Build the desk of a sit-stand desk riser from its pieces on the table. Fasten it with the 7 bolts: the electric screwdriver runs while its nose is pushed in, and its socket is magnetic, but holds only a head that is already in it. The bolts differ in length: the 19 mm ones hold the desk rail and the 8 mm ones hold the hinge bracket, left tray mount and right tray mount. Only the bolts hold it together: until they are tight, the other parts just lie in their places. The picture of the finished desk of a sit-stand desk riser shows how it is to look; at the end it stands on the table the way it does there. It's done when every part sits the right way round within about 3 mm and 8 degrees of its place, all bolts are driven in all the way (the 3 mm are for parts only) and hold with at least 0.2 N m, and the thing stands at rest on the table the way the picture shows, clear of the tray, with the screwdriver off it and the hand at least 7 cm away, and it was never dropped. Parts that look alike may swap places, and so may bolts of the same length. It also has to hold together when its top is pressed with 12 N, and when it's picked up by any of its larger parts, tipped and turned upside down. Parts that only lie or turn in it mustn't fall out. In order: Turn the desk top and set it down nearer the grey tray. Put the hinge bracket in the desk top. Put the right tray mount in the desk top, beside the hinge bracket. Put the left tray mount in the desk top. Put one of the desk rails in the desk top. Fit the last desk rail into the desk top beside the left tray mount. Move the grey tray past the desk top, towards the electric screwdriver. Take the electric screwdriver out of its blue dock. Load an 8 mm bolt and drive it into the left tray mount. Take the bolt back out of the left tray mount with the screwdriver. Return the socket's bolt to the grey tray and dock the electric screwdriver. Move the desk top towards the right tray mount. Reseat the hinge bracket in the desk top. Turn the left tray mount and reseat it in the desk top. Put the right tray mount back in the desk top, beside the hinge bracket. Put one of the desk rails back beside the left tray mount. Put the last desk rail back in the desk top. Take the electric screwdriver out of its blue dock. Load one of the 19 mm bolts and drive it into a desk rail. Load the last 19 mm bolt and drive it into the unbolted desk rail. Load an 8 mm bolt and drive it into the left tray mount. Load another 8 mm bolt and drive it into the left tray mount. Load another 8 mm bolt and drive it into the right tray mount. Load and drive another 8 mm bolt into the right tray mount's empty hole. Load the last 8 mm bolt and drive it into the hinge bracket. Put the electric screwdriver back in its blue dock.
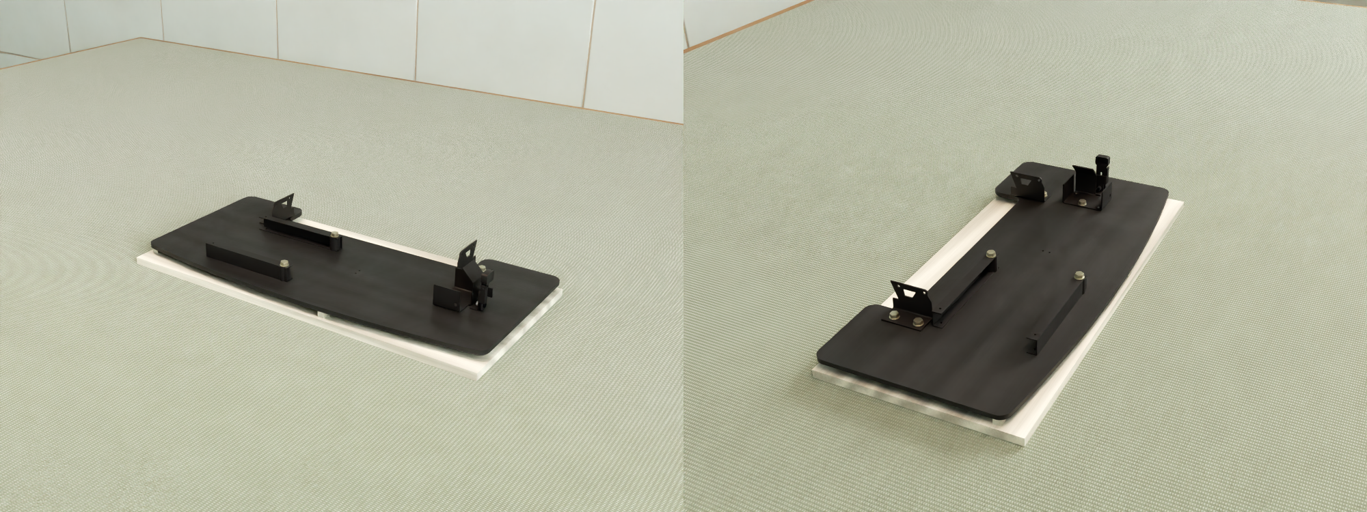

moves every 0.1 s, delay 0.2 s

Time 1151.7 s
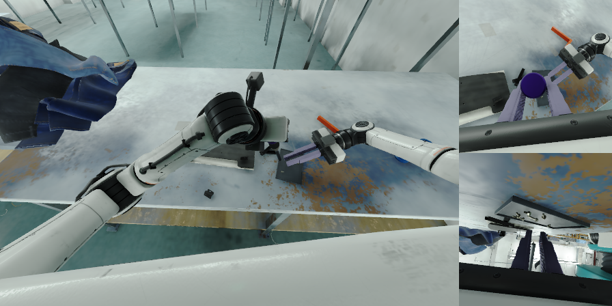C554 R554625331410541483519500402016e619562276 L533588329550571550586463465037e438582284 E494554

hold
hold
hold
hold
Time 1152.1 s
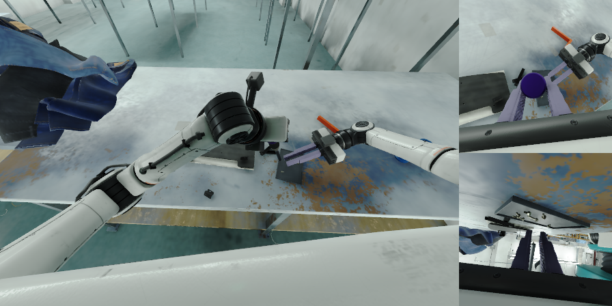C554 R554625331410541483519500402016e619562276 L533588329550571550586463465037e438582284 E494554

hold
hold
hold
hold
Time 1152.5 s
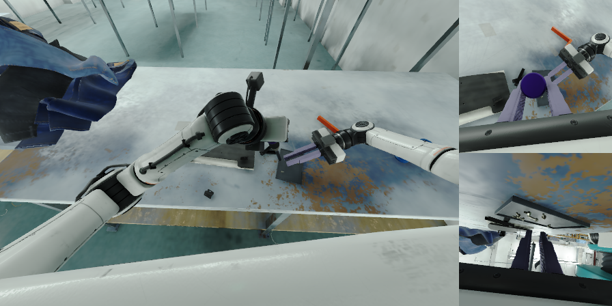C554 R554625331410541483519500402016e619562276 L533588329550571550586463465037e438582284 E494554

hold
hold
hold
hold
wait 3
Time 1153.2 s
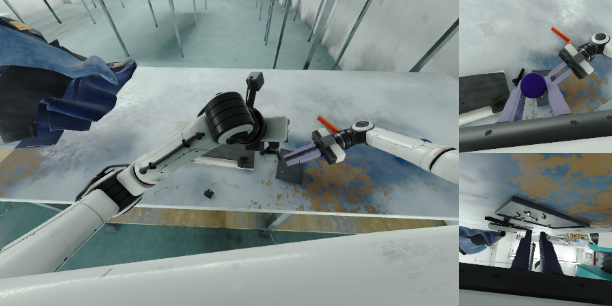C554 R554625331410541483519500402016e619562276 L533588329550571550586463465037e438582284 E494554

hold
hold
hold
hold
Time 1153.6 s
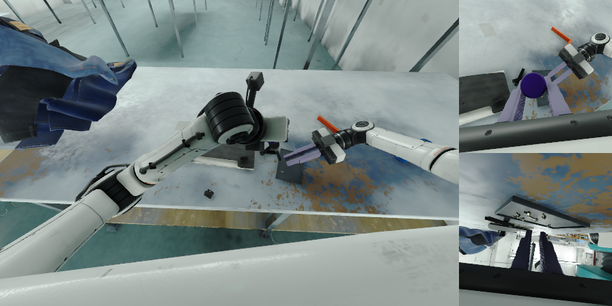C554 R554625331410541483519500402016e619562276 L533588329550571550586463465037e438582284 E494554

hold
hold
hold
hold
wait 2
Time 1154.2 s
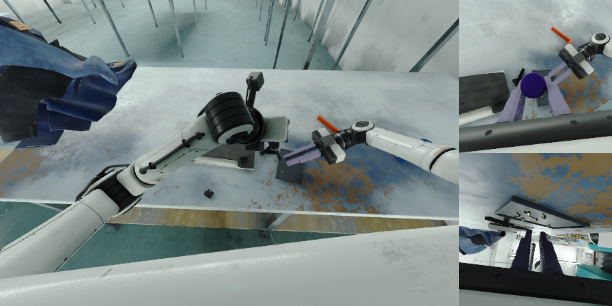C554 R554625331410541483519500402016e619562276 L533588329550571550586463465037e438582284 E494554

hold
hold
hold
hold
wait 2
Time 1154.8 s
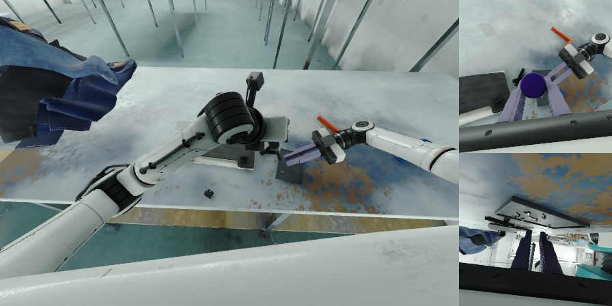C554 R554625331410541483519500402016e619562276 L533588329550571550586463465037e438582284 E494554

hold
hold
hold
hold
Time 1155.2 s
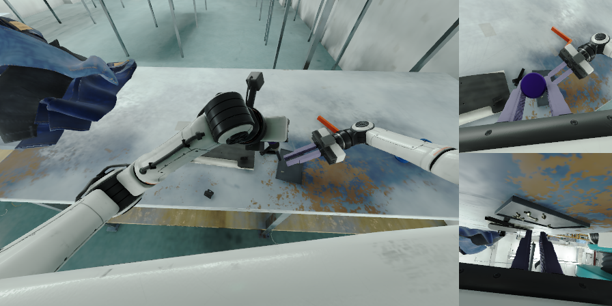C554 R554625331410541483519500402016e619562276 L533588329550571550586463465037e438582284 E494554

hold
hold
hold
hold
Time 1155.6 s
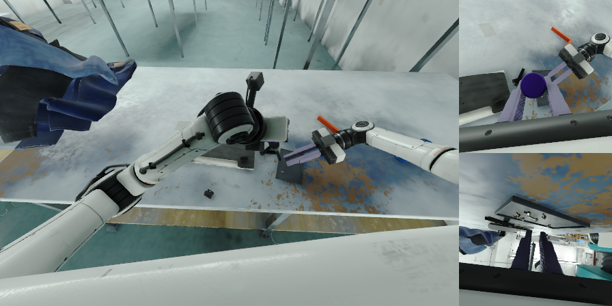C554 R554625331410541483519500402016e619562276 L533588329550571550586463465037e438582284 E494554

hold
hold
hold
hold
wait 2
